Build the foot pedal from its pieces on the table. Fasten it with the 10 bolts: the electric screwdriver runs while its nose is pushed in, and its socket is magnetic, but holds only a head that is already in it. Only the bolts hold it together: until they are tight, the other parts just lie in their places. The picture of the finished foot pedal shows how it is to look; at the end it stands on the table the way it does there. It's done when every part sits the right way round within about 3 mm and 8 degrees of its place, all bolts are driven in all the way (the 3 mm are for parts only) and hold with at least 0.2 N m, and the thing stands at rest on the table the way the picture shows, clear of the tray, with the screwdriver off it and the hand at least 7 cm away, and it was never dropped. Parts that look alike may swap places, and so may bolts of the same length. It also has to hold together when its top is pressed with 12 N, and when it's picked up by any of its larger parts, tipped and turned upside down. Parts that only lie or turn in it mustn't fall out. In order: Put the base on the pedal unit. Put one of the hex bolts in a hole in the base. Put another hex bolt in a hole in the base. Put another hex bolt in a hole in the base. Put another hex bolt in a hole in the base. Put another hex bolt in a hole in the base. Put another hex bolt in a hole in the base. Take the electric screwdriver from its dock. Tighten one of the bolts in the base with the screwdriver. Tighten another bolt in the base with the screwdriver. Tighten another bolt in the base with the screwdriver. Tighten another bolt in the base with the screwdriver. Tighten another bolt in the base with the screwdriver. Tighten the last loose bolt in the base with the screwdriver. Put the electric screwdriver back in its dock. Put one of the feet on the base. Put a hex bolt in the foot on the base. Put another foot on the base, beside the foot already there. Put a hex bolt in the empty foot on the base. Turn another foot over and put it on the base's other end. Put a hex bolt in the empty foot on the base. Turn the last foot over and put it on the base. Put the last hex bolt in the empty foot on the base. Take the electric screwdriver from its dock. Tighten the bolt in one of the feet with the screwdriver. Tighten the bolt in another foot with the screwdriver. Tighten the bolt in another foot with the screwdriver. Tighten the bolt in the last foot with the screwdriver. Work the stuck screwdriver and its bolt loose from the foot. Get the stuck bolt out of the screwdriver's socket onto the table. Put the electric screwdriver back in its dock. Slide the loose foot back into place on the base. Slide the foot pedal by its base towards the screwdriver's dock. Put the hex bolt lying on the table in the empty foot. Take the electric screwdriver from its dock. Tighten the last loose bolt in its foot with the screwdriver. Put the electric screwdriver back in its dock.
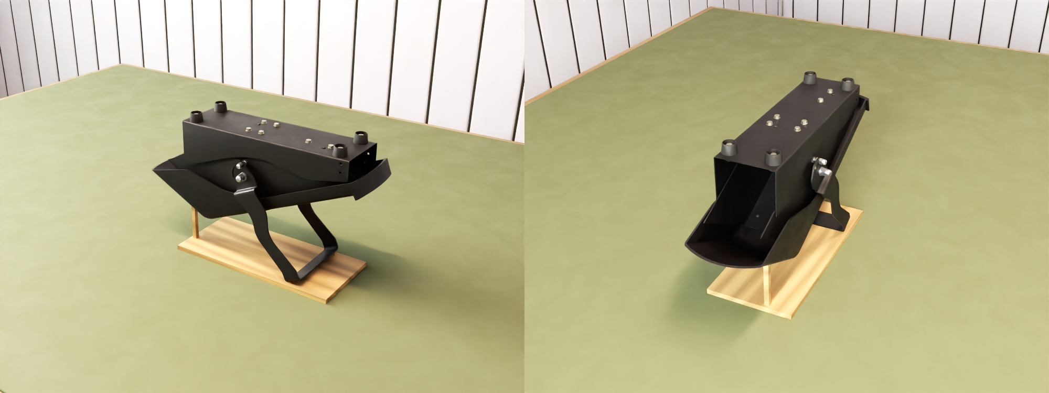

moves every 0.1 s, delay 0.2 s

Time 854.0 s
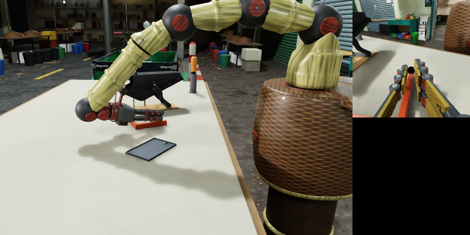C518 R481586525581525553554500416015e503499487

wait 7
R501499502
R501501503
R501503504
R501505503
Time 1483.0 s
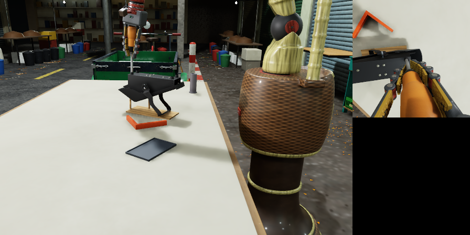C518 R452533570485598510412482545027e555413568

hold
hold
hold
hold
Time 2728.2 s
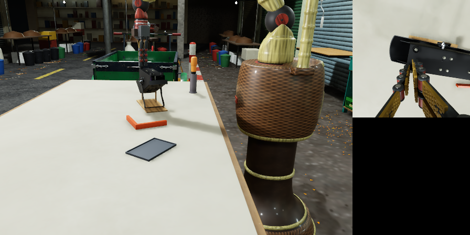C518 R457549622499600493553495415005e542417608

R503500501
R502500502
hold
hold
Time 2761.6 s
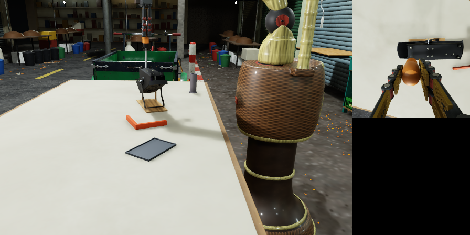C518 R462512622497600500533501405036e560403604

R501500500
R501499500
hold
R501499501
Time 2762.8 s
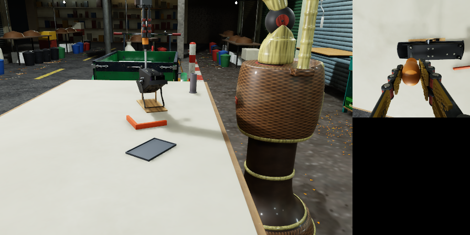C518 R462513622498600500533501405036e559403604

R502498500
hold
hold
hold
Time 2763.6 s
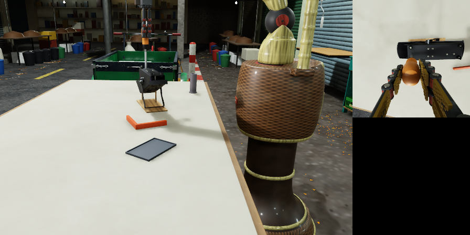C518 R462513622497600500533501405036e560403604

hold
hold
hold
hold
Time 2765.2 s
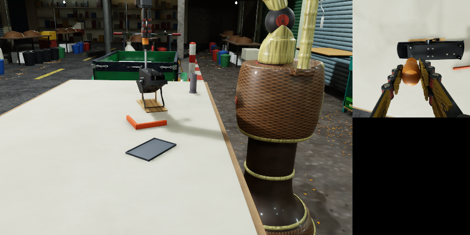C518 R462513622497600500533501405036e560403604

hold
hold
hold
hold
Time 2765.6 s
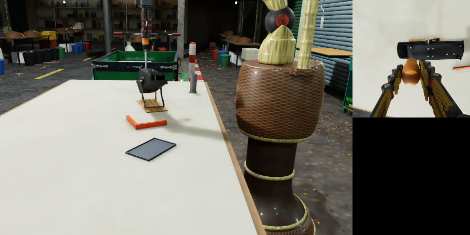C518 R462513622497600500533501405036e560403604

hold
hold
hold
hold
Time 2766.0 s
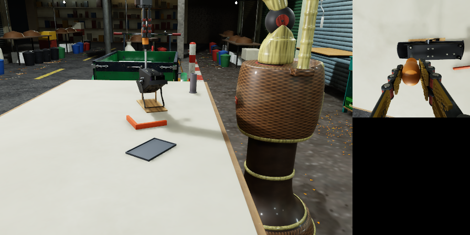C518 R462513622497600500533501405036e560403604

hold
hold
hold
hold
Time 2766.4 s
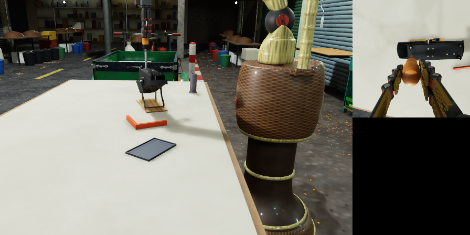C518 R462513622497600500533501405036e560403604

R501496501
R502494501
R502492501
R502492501
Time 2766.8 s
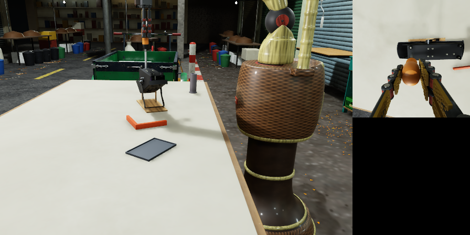C518 R462513622497600500533501405036e560403604

R501491500
R500489500
R501488500
R502490500
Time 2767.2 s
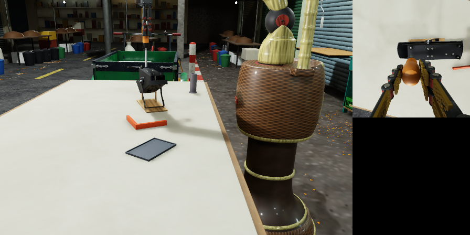C518 R462511622497600500533501405036e561403604

R502493500
hold
hold
R501498501
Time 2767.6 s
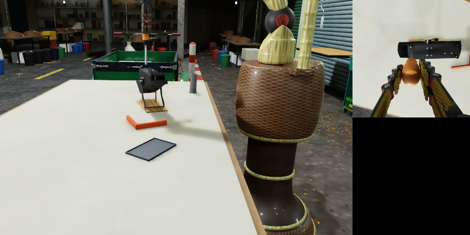C518 R462508622497600500533501405036e562402603

hold
hold
hold
hold
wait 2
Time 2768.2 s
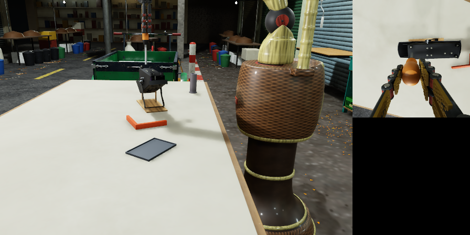C518 R462508622497600500533501405036e561402603

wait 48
R499498500
R496498500
R493498499
R490498498500501500500
R490498498
R492498499
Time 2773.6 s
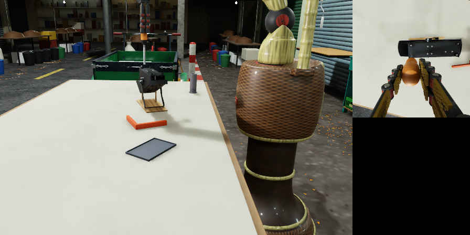C518 R460508621497600500532501405036e560403603

R495497501
hold
hold
hold
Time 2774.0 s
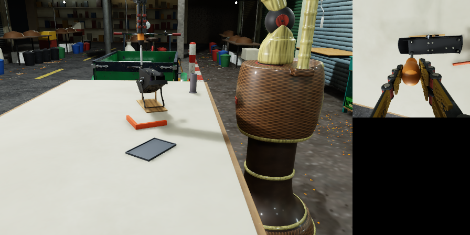C518 R456508621498600500532501405036e557405603

hold
R501498500
hold
hold
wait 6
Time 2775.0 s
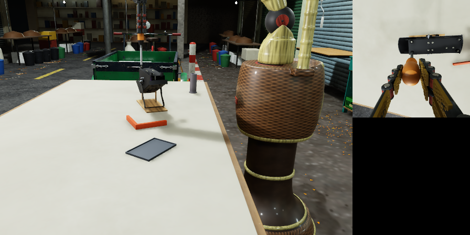C518 R457508621498600500532501405036e557405603

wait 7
R501498500
R501499500
R502500500
R502500501
R502500501
hold
R502500500
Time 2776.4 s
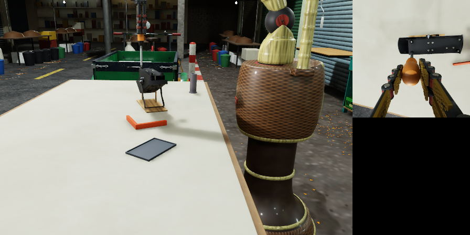C518 R457509621498600500532501405036e557405603

hold
R501499500
R501499501
hold
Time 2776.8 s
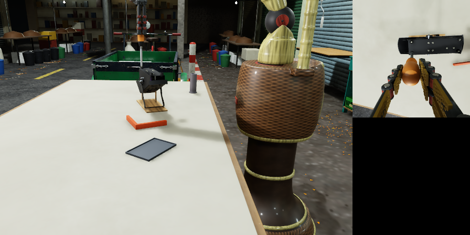C518 R457510621497600500532501405036e556405603

hold
hold
hold
hold
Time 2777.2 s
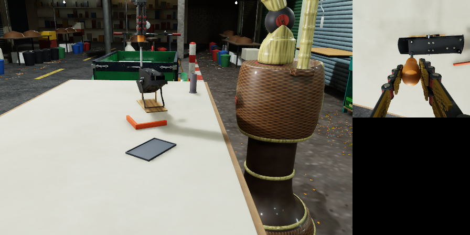C518 R457510621498600500532501405036e556405604

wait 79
R502498500
R502499500
hold
hold
hold
hold
hold
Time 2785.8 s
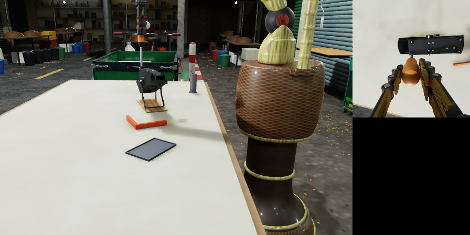C518 R457510621497600500532501405036e556405603

hold
hold
hold
hold
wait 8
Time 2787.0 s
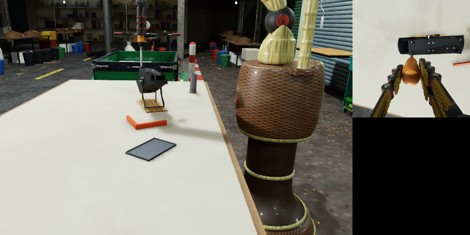C518 R457510621498600500532501405036e556405603

hold
hold
hold
hold
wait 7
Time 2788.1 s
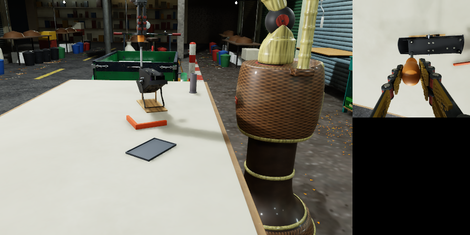C518 R457510621498600500532501405036e556405603

hold
hold
hold
hold
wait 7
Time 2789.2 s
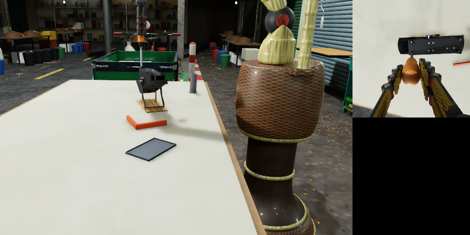C518 R457510621498600500532501405036e556405603

hold
hold
hold
hold
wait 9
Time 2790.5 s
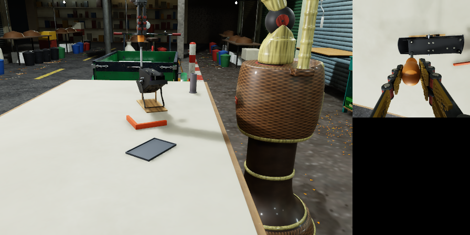C518 R457510621498600500532501405036e556405603

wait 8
R501498501
hold
hold
R502499500
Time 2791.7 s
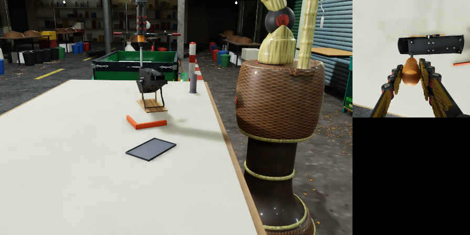C518 R457510621498600500532501405036e556405603

hold
R502498500
R502498501
R502499502
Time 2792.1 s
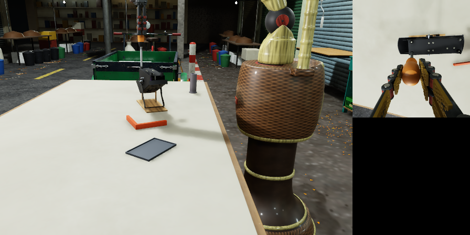C518 R457510621497600500532501405036e556405603

hold
R501498502
hold
R500499501
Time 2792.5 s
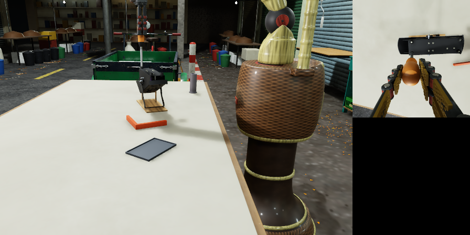C518 R457510621497600500532500405036e556405604

R500499501501500500500
hold
R500498500
hold
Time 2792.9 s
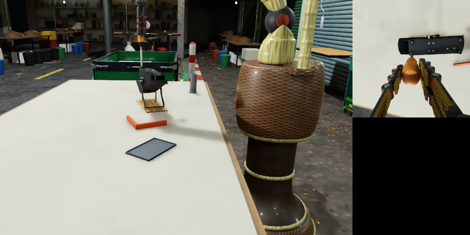C518 R457510621498600500532500405036e556405604

R500498500
R501498500
hold
R502498499
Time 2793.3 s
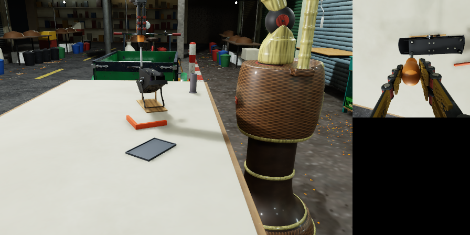C518 R456510621498600501532501405036e556406604

hold
R502498499
hold
R503499500
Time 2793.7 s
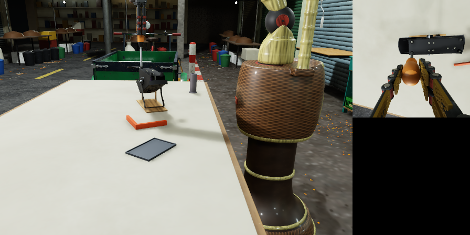C518 R456510621498600501532501405036e556405603

R502499501
R502499502
hold
R501499502
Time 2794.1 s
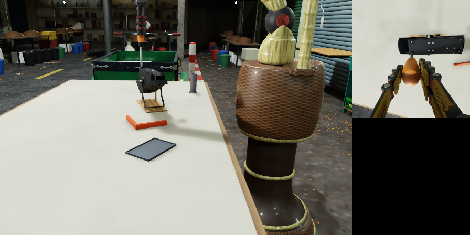C518 R457510621497600501532501405036e556405603

hold
hold
hold
hold
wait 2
